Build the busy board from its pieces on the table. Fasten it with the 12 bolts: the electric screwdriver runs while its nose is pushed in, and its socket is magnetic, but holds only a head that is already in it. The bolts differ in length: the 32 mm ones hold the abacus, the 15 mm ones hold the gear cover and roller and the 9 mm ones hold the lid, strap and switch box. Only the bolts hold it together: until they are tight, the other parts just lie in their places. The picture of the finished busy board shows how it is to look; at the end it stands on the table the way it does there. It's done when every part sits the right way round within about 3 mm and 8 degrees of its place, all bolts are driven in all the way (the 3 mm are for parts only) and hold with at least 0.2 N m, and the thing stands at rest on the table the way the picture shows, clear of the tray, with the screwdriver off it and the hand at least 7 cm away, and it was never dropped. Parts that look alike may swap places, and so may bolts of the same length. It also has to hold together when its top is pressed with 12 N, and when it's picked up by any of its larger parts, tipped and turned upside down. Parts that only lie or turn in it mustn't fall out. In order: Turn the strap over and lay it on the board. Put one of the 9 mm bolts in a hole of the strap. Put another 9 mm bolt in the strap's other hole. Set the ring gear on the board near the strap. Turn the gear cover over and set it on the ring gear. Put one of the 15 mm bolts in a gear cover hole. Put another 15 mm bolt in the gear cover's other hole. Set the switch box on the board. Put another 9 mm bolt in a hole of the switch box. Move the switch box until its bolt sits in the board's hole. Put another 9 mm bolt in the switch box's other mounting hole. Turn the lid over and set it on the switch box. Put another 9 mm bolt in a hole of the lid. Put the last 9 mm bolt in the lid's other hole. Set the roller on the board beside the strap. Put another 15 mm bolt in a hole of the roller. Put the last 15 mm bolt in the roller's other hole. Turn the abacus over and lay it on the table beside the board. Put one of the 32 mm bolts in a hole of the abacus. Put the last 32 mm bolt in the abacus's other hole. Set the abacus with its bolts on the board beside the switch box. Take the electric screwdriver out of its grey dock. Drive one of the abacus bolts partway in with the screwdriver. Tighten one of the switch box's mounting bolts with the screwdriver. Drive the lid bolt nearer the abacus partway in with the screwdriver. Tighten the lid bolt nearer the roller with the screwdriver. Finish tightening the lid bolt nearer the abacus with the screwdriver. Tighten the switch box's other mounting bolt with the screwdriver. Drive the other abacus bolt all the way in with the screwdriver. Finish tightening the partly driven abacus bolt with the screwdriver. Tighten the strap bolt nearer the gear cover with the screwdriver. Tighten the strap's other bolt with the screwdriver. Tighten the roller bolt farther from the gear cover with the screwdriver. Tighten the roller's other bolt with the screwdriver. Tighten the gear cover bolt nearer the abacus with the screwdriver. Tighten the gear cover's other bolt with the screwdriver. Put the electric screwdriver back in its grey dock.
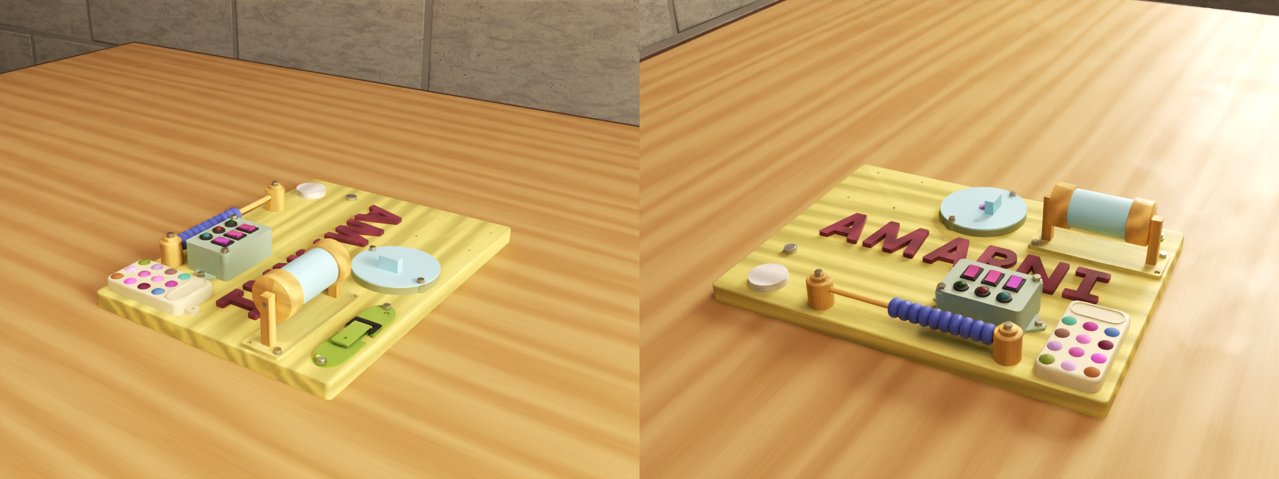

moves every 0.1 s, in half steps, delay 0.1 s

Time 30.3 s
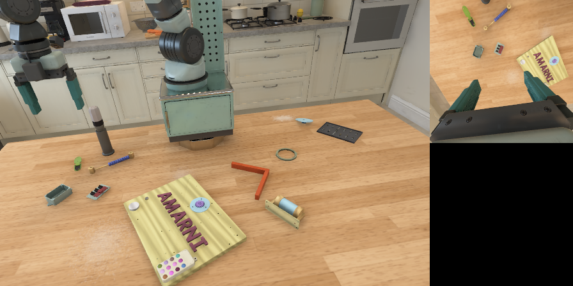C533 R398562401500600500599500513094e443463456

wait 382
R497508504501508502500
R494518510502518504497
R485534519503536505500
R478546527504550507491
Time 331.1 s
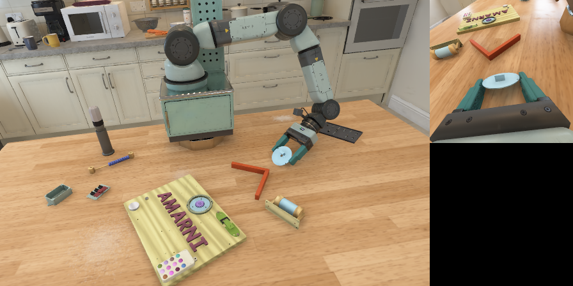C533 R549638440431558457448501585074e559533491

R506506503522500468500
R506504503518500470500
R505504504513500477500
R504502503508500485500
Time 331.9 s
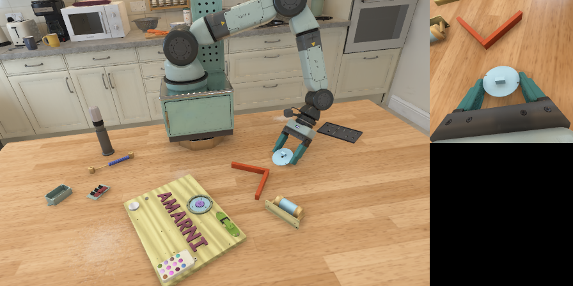C533 R551639440447578467448500585074e556519484

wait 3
R500500500501500497500
R501500502505500493500
R503502501510500484500
R504504503515500476500
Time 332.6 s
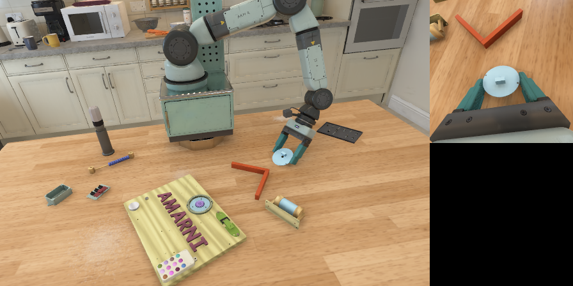C533 R551639441452582470448500585074e555517482

R504504503518502470500
R504504503521502467500
R505504502520500465500
R505506502522500464500
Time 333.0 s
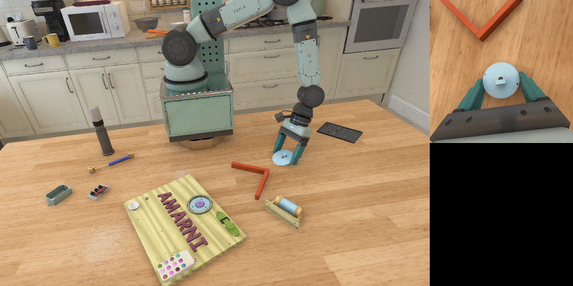C533 R552640441471594482448501585074e550508471

R504506503523500466500
R501506502522500468500
R500504500517500473500
R499504498513500477500
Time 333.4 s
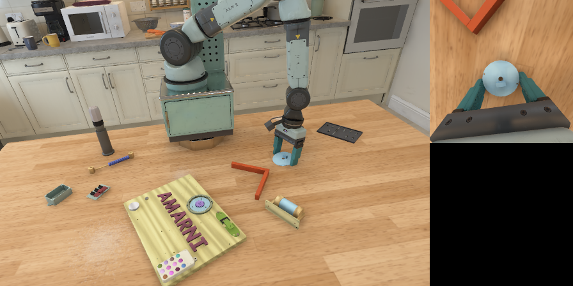C533 R552641441494600496448500585074e542503453

R500502500509500486500
R500500500503500494500
hold
hold
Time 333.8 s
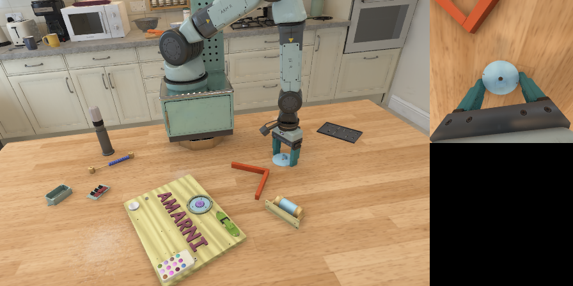C533 R553641441500600500448501585074e539502448

hold
hold
R500500500500500500513
hold
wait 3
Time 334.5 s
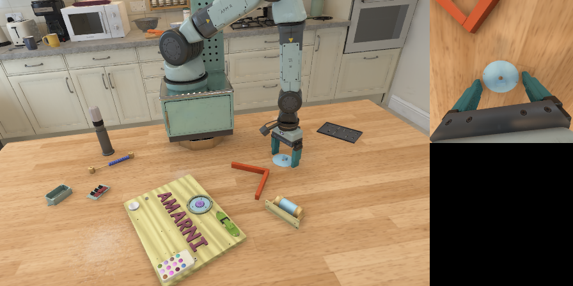C533 R553641441500600500448501585087e539502448

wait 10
R500496500
R500488500
R500478500
R500468500
R502462499500500500460
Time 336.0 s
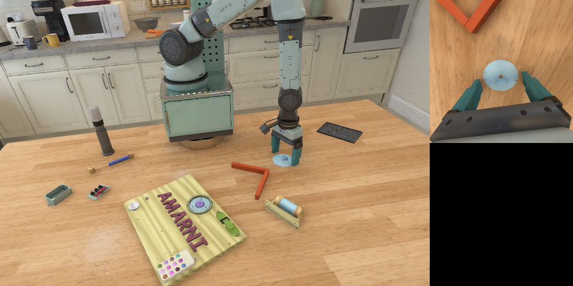C533 R552638441500600500448501585087e537498448

R504468503501500502460
R504478503500500500460
R502490504500500500470
hold
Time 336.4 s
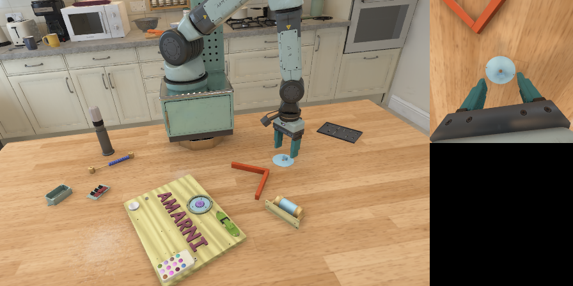C533 R553632442500600500448501585051e534494449

hold
hold
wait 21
R500508500500502500491
R499518498500504500500
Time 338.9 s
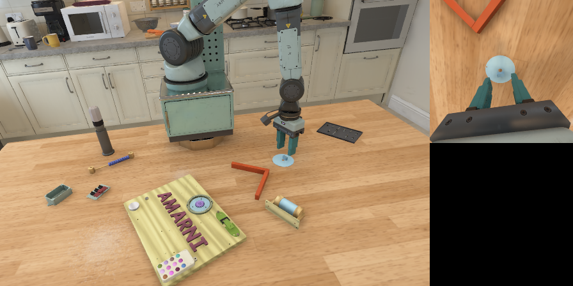C533 R553632442500600500448500585043e534495449

R499528498500506500494
R500530500
R502528499
R502522499
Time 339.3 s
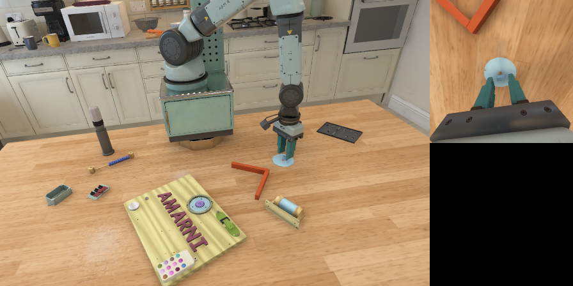C533 R553638442500600500451500587032e538500448

R502514499
hold
hold
R498500501500500500478
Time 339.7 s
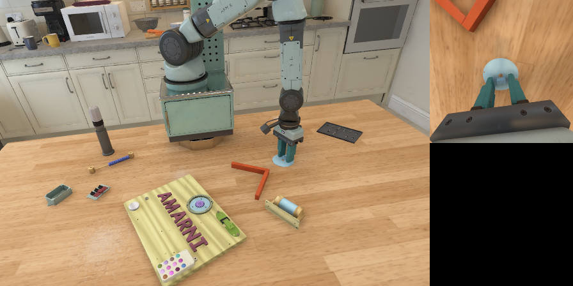C533 R553640442500600500451500587032e538501448

hold
R500500500
hold
hold
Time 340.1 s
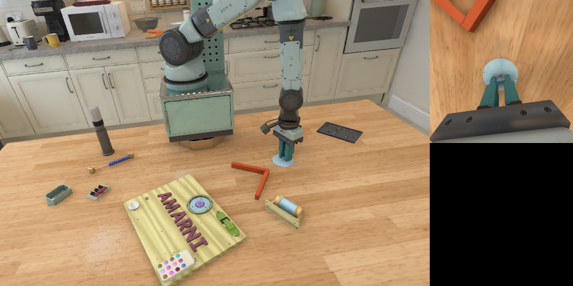C533 R553640442500600500451500587017e539501448

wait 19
R499494498
R499480498
R492464493500504500500
R482448482500512500500
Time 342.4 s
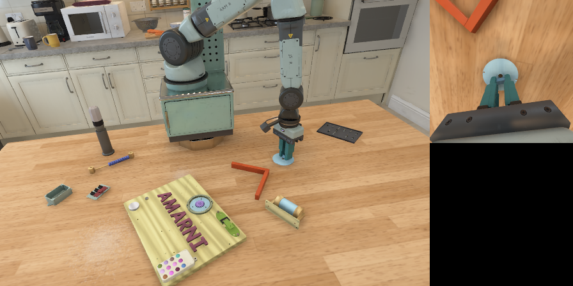C533 R553636441500600500451500587017e536498448

R460446467500524500500
R437454452500536500500
R420470442500546500500
R417484435501550502500
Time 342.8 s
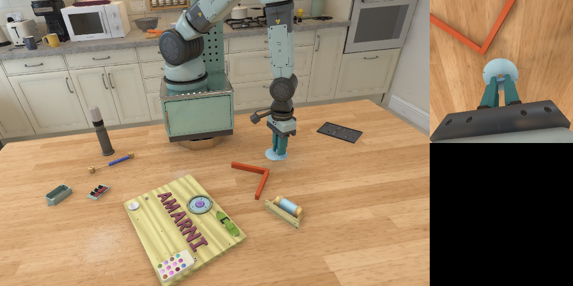C533 R541627432501600499473501596017e525489442

R417492435501550502500
R418494434500552500500
R418496434500554500500
R415500436500554500500
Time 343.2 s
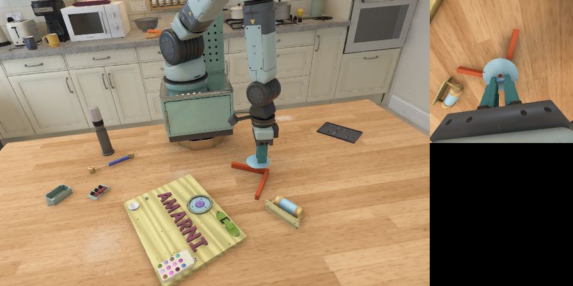C533 R524626419500600500511500599017e512487431

R415502436500552500500
R414502434498552501500
R417502435501552502500
R417500435501552502500
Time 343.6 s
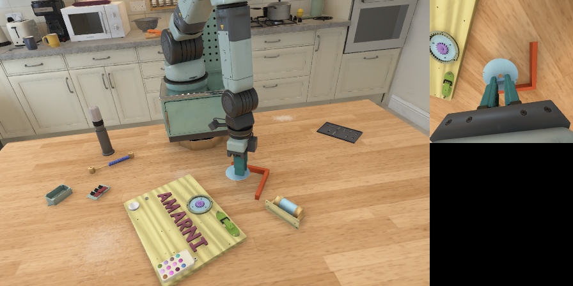C533 R506626405500600500547500588017e498488422

R417498435500550500500
R416498434498550501500
R420500438498546501500
R430502444498540501500e460512480
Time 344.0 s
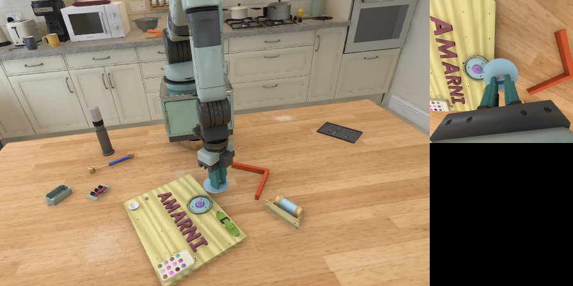C533 R490626392500600500574500567017e485489416

R445504454500532500500
R462502470500520500500
R476500485500512500500
R490500494
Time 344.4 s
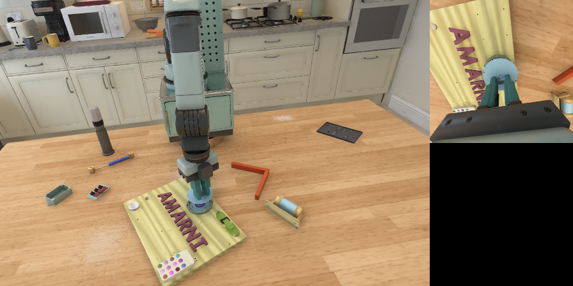C533 R481626385500600500584500554017e480491414

hold
hold
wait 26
R501510502
R499522503
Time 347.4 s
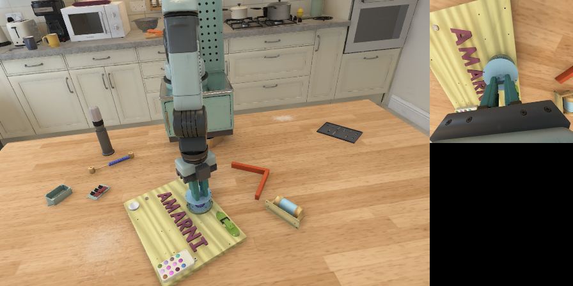C533 R480627385500600500585500553017e480492413

R499532503
R500532500
R501528502
R500520500
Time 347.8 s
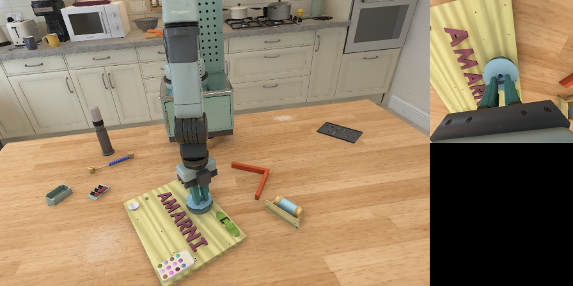C533 R480633386500600500585500553017e480497410

R500512500
R501506497
R502502499
R501502502
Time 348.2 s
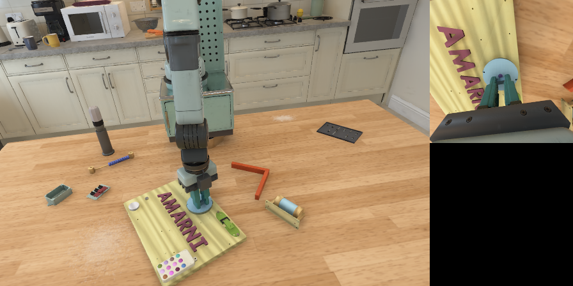C533 R481635386500600500585500553017e480498409

R499502503
R496500502
hold
R499500503
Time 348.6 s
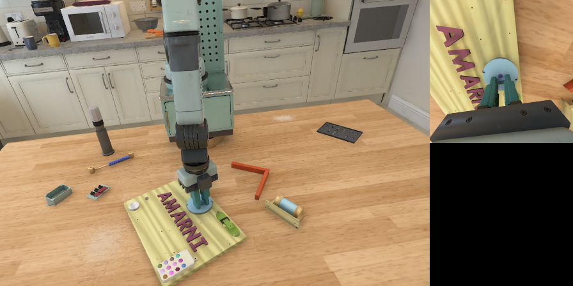C533 R480635386500600500585500553017e479498409

hold
R497500504
hold
R500500500
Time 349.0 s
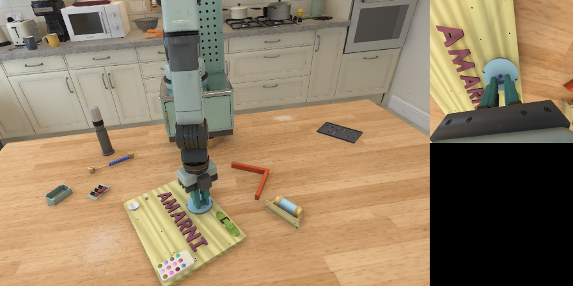C533 R480635386500600499585500553017e479498409

hold
R499502503
hold
R500502500
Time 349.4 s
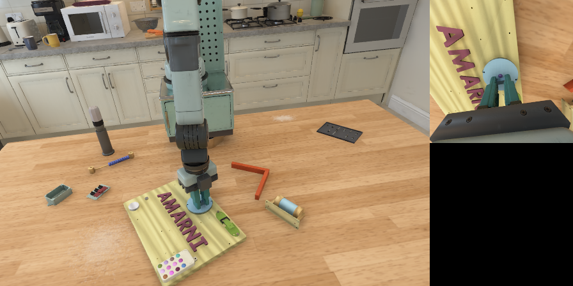C533 R480635386500600500585500553017e480498409

hold
R500502500
hold
hold
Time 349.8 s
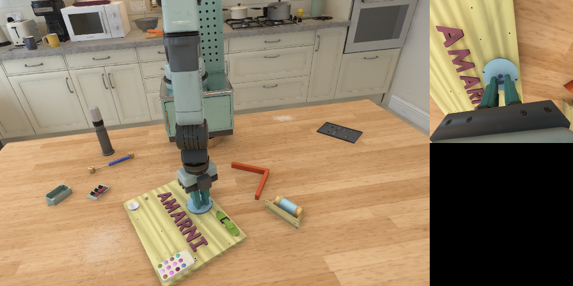C533 R480635386500600500585500553017e480498409

hold
hold
hold
hold
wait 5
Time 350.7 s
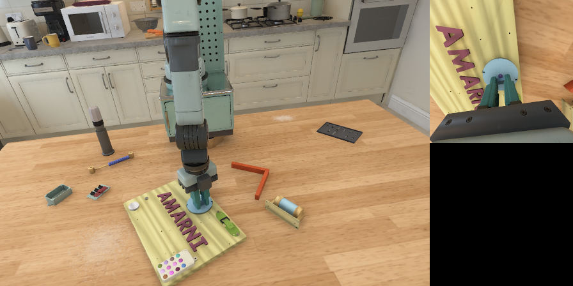C533 R480635386500600500585500553017e480498409

hold
hold
hold
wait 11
R500502500500500500515
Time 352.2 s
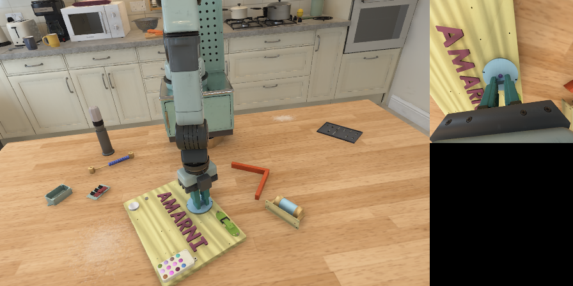C533 R480635386500600500585500553017e480498409

R500502500500500500507
hold
hold
hold
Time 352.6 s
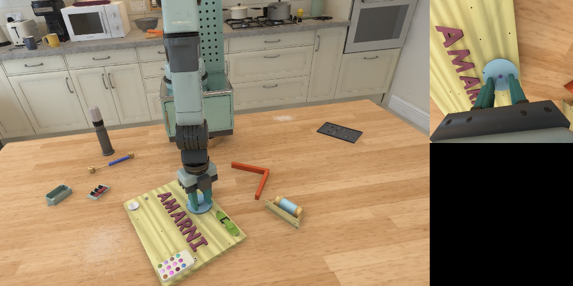C533 R480636386500600500585500553032e480498409

hold
hold
hold
hold
hold
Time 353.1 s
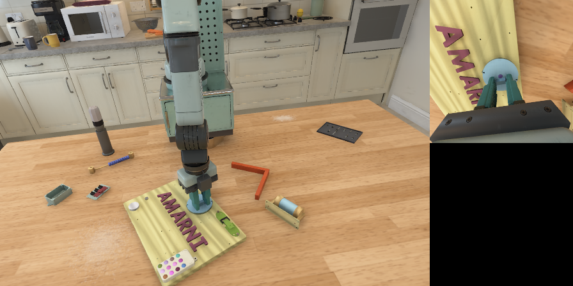C533 R480636386500600500585500553024e480498409

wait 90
R500492500
R501478502
R515466499499504498500
R540460495496510493500
R568466496495518487500
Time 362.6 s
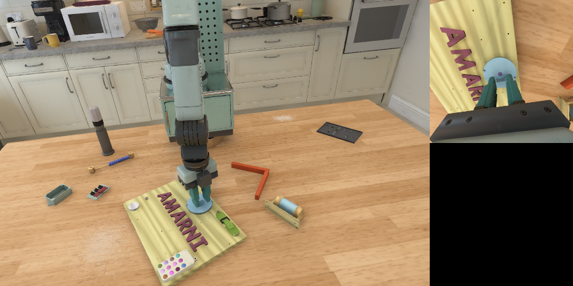C533 R483631386501600499586500551024e480493412

R590480500493524481500
R606494508494528476500
R609504518497528472500
R603506529501528472500
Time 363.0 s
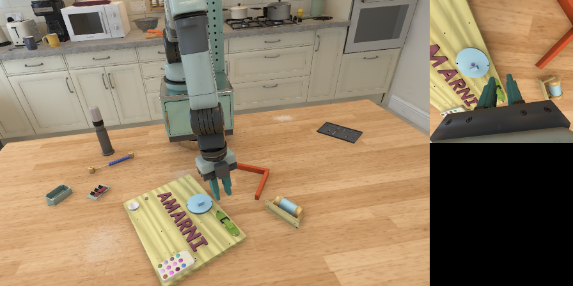C533 R501627386514599494593489536024e480492413

R604504538505528470500
R601502546509526470500
R598504555512526471500
R595504561516526471500
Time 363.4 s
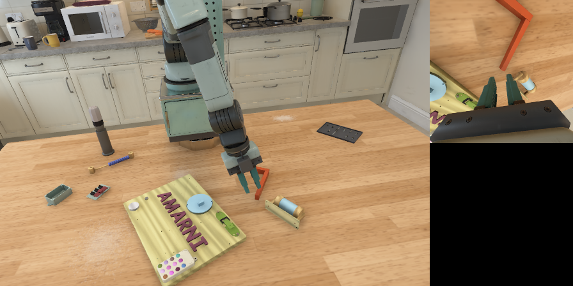C533 R523628395532594493594469517024e474498408

R594504568521524471500
R589502571524522472500
R589500575528522472500
R584500574532522474500e464594465
